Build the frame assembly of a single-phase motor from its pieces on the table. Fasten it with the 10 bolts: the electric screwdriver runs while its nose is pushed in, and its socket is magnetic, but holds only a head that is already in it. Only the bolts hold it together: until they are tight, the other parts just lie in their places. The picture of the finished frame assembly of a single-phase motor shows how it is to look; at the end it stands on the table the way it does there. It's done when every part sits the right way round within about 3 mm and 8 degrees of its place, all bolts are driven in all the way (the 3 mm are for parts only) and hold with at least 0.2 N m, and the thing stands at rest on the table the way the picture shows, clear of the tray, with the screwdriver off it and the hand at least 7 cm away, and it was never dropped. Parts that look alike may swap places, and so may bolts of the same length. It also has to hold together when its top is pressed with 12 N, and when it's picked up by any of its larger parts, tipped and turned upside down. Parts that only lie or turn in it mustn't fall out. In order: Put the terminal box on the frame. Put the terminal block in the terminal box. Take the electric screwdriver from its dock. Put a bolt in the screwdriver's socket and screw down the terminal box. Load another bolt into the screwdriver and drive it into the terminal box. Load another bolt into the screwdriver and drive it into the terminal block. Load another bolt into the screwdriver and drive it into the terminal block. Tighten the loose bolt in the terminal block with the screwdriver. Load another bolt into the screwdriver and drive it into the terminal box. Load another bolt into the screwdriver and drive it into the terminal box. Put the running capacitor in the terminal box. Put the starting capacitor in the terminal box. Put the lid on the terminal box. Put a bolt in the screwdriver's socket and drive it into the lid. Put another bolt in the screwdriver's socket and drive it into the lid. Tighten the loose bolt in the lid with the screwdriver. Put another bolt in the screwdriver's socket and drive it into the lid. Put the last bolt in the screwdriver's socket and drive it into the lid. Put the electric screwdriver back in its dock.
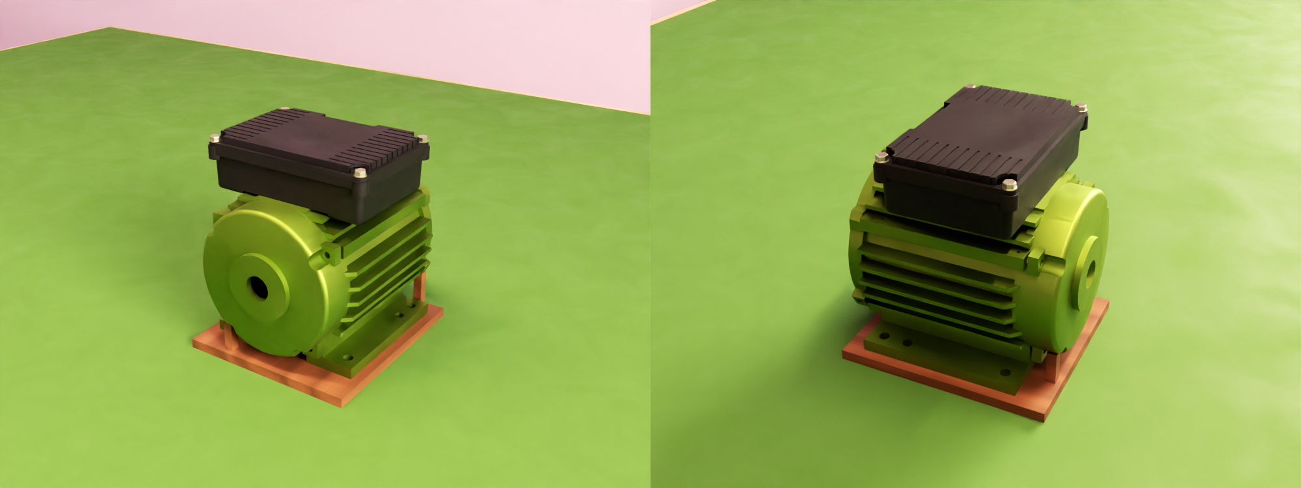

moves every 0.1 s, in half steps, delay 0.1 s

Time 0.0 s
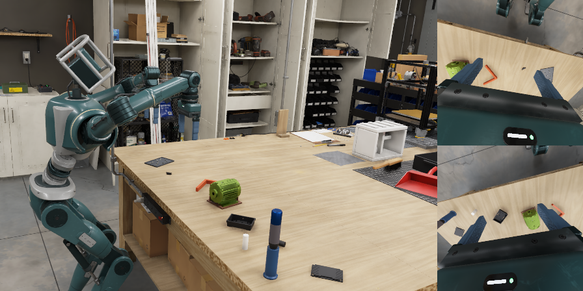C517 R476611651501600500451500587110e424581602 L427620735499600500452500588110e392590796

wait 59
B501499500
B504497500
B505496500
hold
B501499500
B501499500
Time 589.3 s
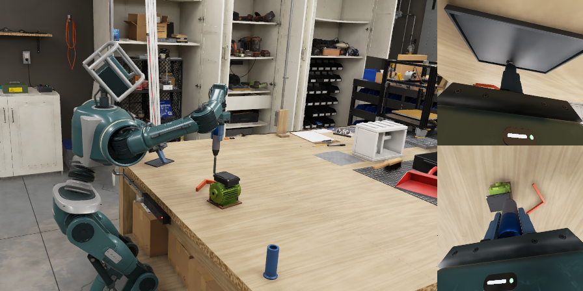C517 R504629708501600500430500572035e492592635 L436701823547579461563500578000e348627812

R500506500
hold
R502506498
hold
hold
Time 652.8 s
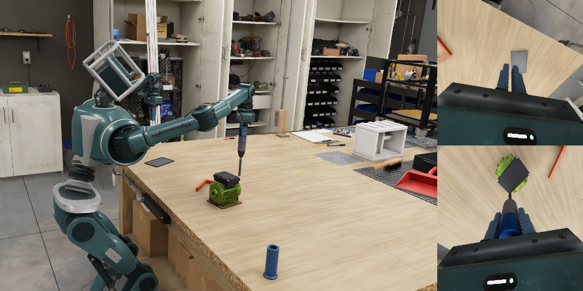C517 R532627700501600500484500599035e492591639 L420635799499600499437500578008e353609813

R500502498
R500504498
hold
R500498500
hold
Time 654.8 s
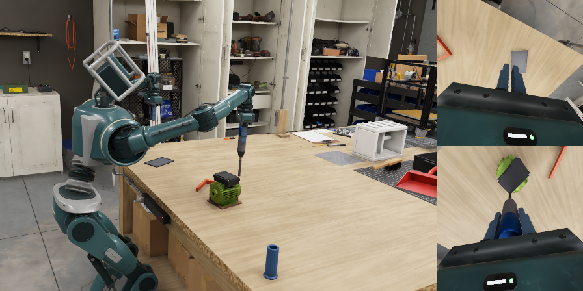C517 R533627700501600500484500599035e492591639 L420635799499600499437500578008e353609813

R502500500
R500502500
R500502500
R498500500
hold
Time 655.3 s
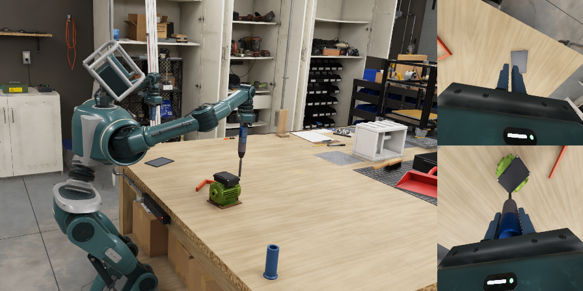C517 R533628700501600500484500599035e492592639 L420635799499600499437500578008e353609813

hold
R500498498
hold
R500498500
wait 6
R498500500
R498502500
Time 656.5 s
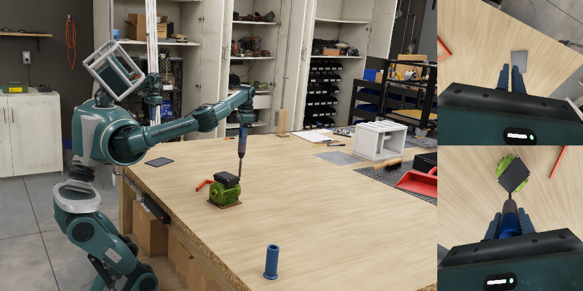C517 R533628700501600500484500599035e492592638 L420635799499600499437500578008e353609813

hold
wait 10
R500500500
hold
R500502500
R500508502
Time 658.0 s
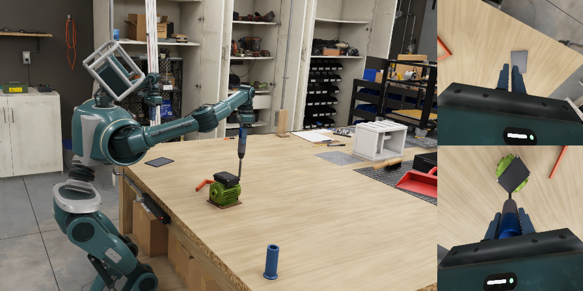C517 R533629700501600500484500599035e492592638 L420635799499600499437500578008e353609813

R500510502
R500510500
R500508500
hold
hold
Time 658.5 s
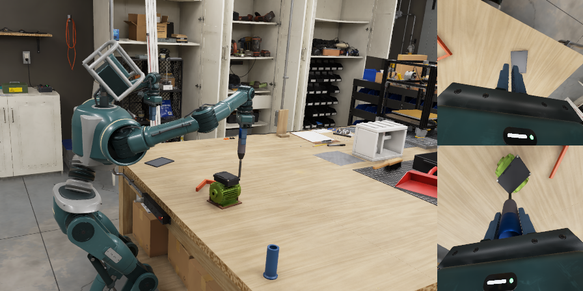C517 R532629700501600500484501599035e493592638 L420635799499600500437500578008e353609813

hold
hold
R502506500
hold
hold
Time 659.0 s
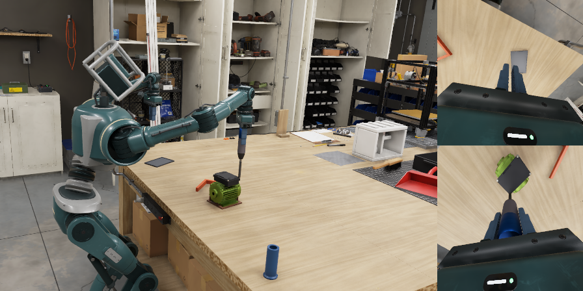C517 R533629700501600500484501599035e493592638 L420635799499600499437500578008e353609813

hold
hold
hold
hold
hold
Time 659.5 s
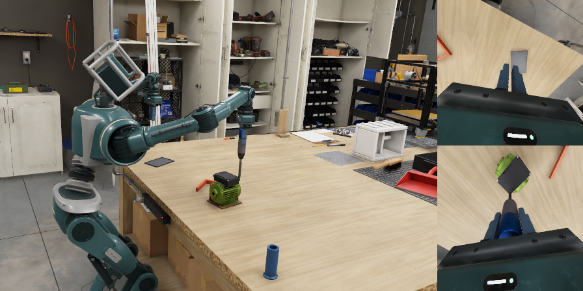C517 R533629700501600500484501599035e493592638 L420635799499600500437500578008e353609813

hold
R500508500
hold
R502508500
R502508500
hold
R500508500
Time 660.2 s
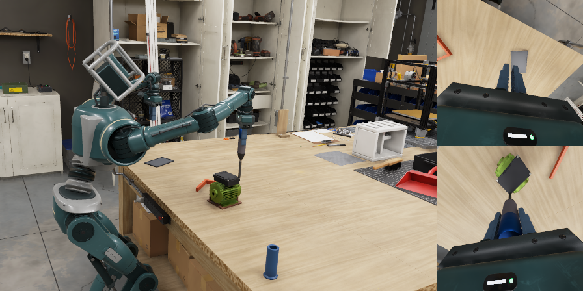C517 R533630700501600500484501599035e493592638 L420635799499600500437500578008e353609813

hold
hold
R502508500
hold
hold
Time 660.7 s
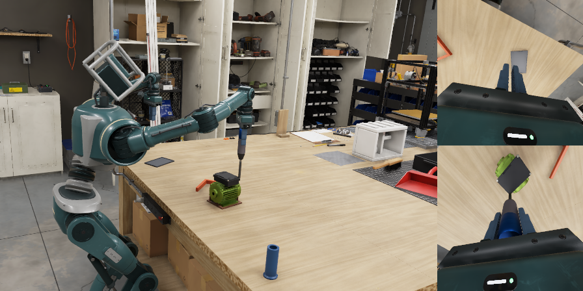C517 R533630700501600500484500599035e493593638 L420635799499600500437500578008e353609813

hold
R502508500
hold
hold
hold
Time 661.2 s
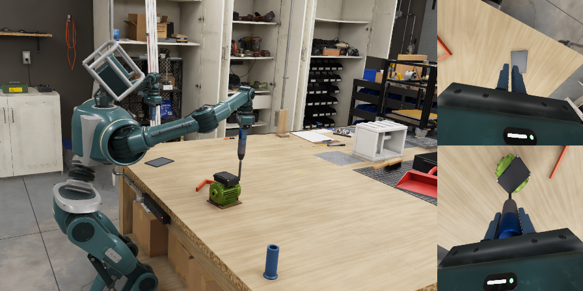C517 R533630700501600500484500599035e493593638 L420635799499600500437500578008e353609813

R500508500
hold
R502508500
R502508500
hold
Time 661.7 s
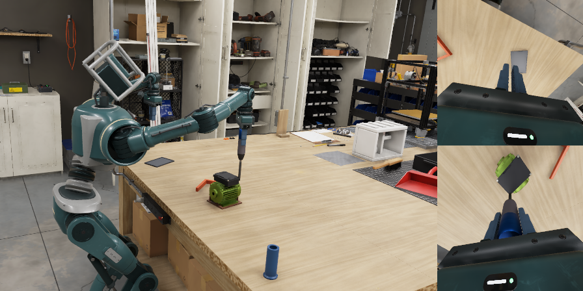C517 R533630700501600500484500599035e493593638 L420635799499600500437500578008e353609813

hold
hold
R502510500
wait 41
R502506500
R502490500
R502470498
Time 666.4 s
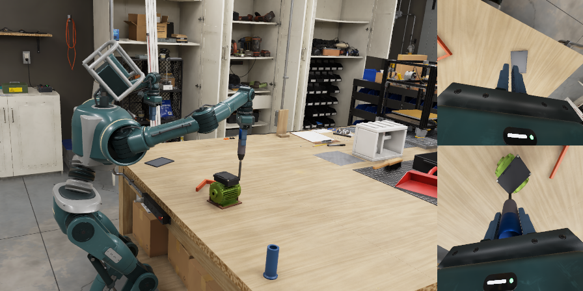C517 R533629700501600500484500599035e493592638 L420635799499600499437500578008e353609813

R502452483500504500500
R500444463500506498500
R501468430500512498500
R503494403500518500500
R506504390500522502500
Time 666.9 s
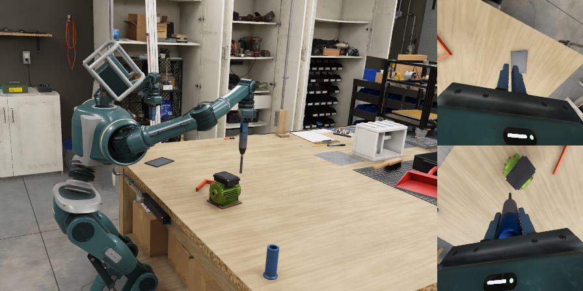C517 R533622683501600500495500600035e491590627 L420635799499600499437500578008e353609813

R506500392500520500500
R504498392500520500500
R504498392500520500500e476510421
R504500392500520500500
R503500395500520500500
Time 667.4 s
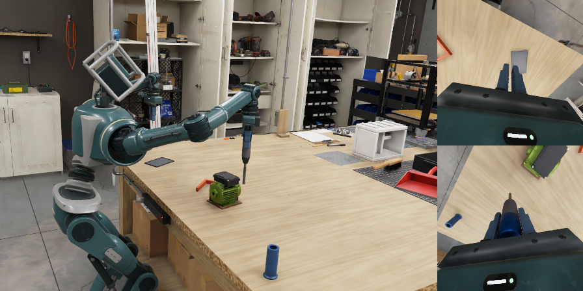C517 R535622654502600500514500599035e486594605 L420635799499600499437500578008e353610813

R502502393498520500500
R502504393498520500500
R504506392500520500500
R507506394500520500500
R507504394500520500500
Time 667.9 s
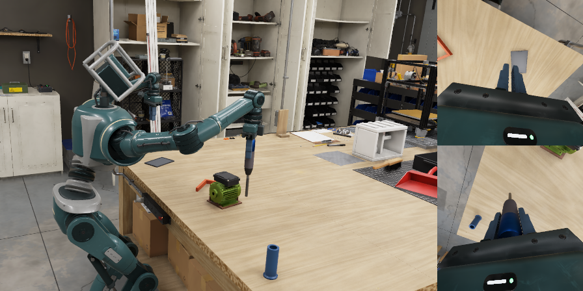C517 R536624628501600499530500595035e479600589 L420635799499600499437500578008e353610813

R505500394500520500500e473510463
R503496395500520500500
R501496397500520500500e473500473
R503498403500518500500
R505498415498516500500e484496485
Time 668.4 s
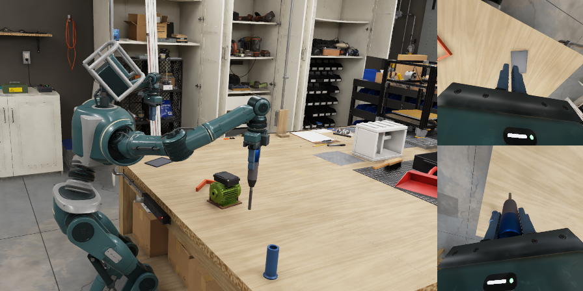C517 R538624600501600500547500588035e472603581 L420635799499600499437500578008e353610813

R504500436498512500500
R502500456500508500500
R500500473500506500500
R501498485
hold
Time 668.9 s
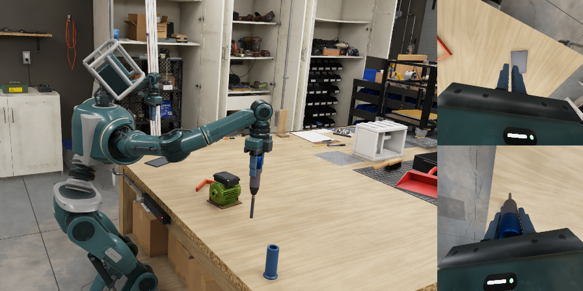C517 R538625588500600499554500584035e471602579 L420635799499600500437500578008e353609813

hold
hold
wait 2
B500498500
B500492500
B500485500
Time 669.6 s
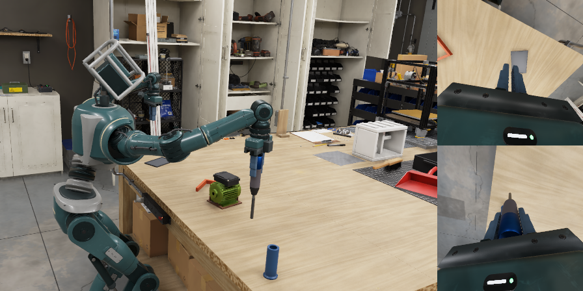C517 R539625587501600499553501585035e471602578 L421635798499600499437500578008e354609812

B500478500
R500498498 B500473500
B500469500
B500467500
B500467500
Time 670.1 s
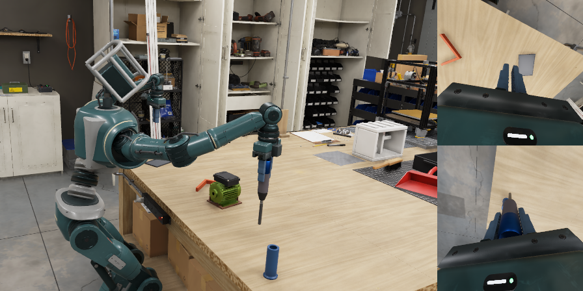C517 R547625573500600499553500584035e478602566 L429635784499600499437500578008e361609799

B500468500
B500470500
B500473500
B500479499
B500486499
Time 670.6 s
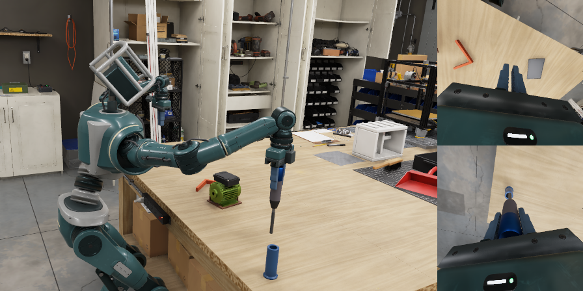C517 R553625560500600499554500584035e486602552 L435635772499600500437499578008e368609785

B500493500
hold
hold
hold
hold
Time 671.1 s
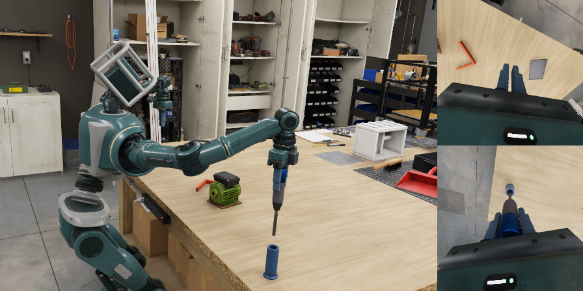C517 R554625559500600499554500584035e486602551 L436635770499600500437500578008e369609784

hold
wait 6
R500502500
R502514498
R502524498
R500526498
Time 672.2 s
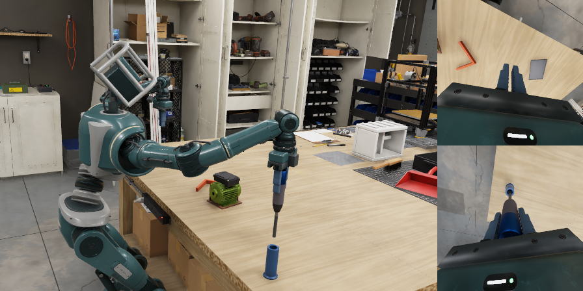C517 R554629559500600499554501584035e486604550 L436635770499600500437500578008e369609784

R500518500
R500512500
R498506500
hold
hold
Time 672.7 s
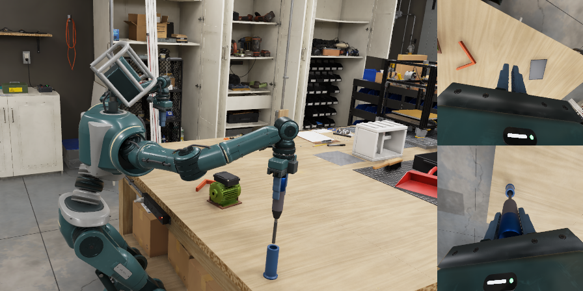C517 R554631559500600499554500584035e485606549 L436635770499600500437500578008e369609784

hold
R500498502
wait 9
R500504500
R498516498
R498526498
R500528498
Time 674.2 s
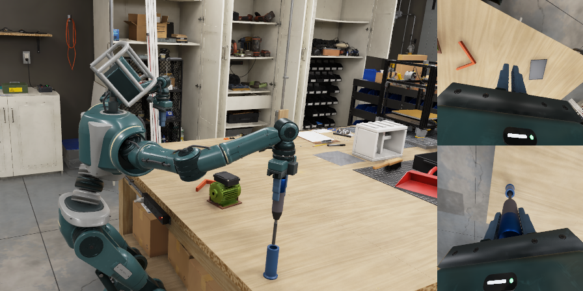C517 R554634559500600499554500584035e484607548 L436635770499600500437500578008e369609784

R500534498
R498542498
R496552501
R498562500
R500558500
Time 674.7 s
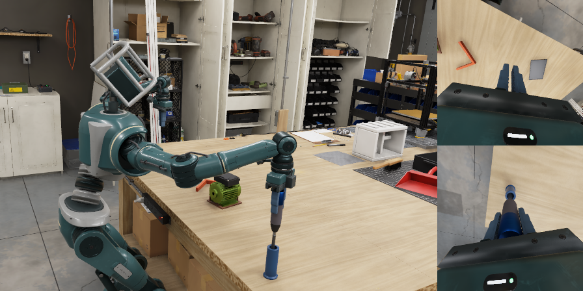C517 R554648559500600499554501584035e482612545 L436635770499600500437500578008e369609784

R500544500
R500526502
R500514502
R500506500
hold
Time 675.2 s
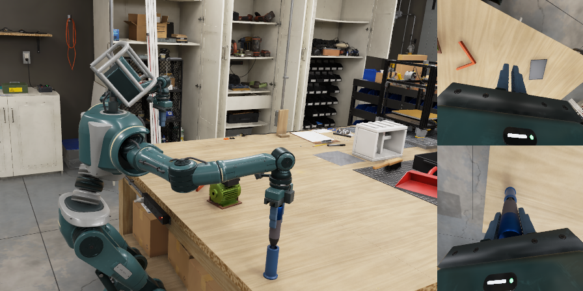C517 R554656559500600499554500584035e481614544 L436635770499600500437500578008e369609784

hold
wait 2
R498498500
R498502500
R500506500
R500508500
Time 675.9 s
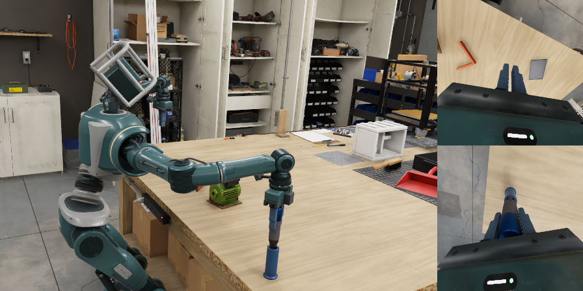C517 R554658559500600499554500584035e481614544 L436635770499600500437500578008e369609784

R500508500
R500508502
R500506502
hold
hold
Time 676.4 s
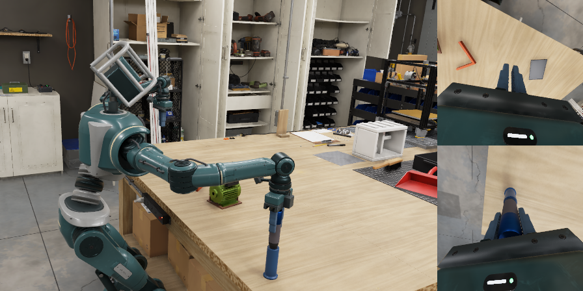C517 R554660559500600499554500584035e481615544 L436635770499600500437500578008e369609784

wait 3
R500500500500500500519
hold
R500492500
R500478500
R502460500500500498500
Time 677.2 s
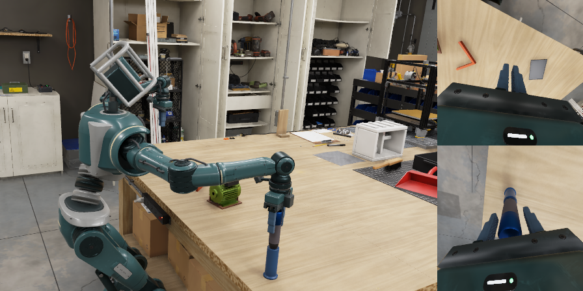C517 R554657559501600499554500584054e481614544 L436635770499600500437500578008e369609784

R504438499
R504426499500500500500
R502424500
R500430500
R498446498e506476509
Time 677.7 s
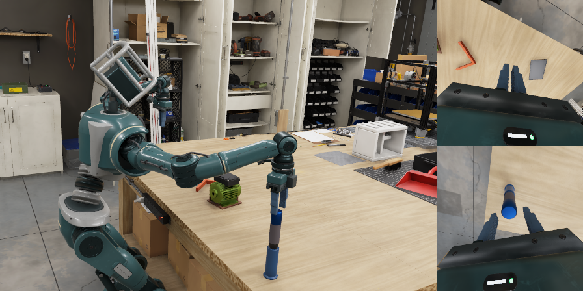C517 R555639559501600500553500584054e484609547 L436635770499600499437500578008e369609784

R498464498
R498478500
R500490500
R500496500
R500498500
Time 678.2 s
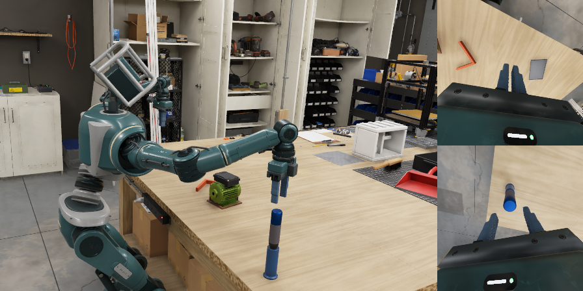C517 R554633559501600499553500584054e485607548 L436635770499600500437500578008e369609784

hold
hold
hold
hold
hold
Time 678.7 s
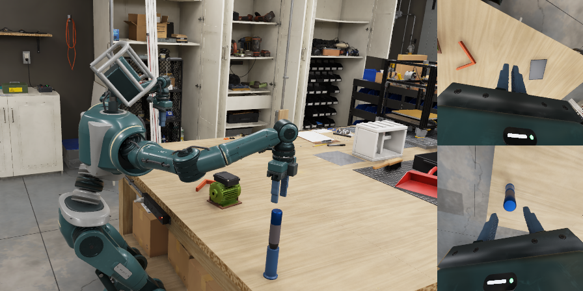C517 R554633559501600499554500584054e485607548 L436635770499600499437500578008e369609784

hold
hold
hold
hold
hold
